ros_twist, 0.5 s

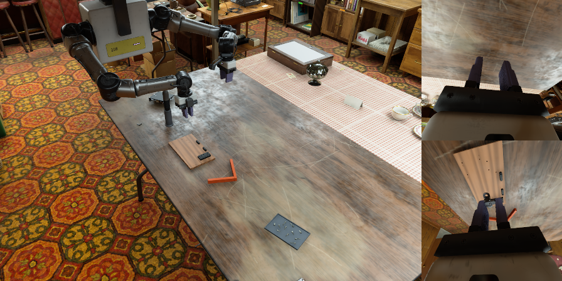R 532 104 189, 11 0 -99, 2 100 1, 17. L 480 366 283, 0 0 -100, -100 -1 0, 35. Base. Camera 1749 -513 1083, -67 41 -62, 54 84 -2

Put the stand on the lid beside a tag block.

right_twist: {linear: {x: -0.001, y: -0.002, z: -0.201}, angular: {x: 0.00, y: 0.01, z: 0.00}}
right_gripper: {position: 0.000}
left_twist: {linear: {x: 0.000, y: 0.000, z: 0.000}, angular: {x: 0.00, y: 0.00, z: 0.00}}
left_gripper: {position: 0.035}
cmd_vel: {linear: {x: 0.000, y: 0.000}, angular: {z: 0.000}}
